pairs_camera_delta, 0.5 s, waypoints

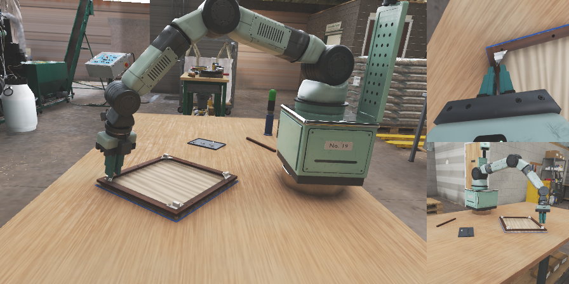R -288 82 839, -26 87 43, 61 -20 76, 13. Camera 396, 5 -96 -29

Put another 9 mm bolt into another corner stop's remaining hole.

position x=+9 y=-12 z=+10 rotation rx=-1.9 ry=+7.2 rz=+0.4
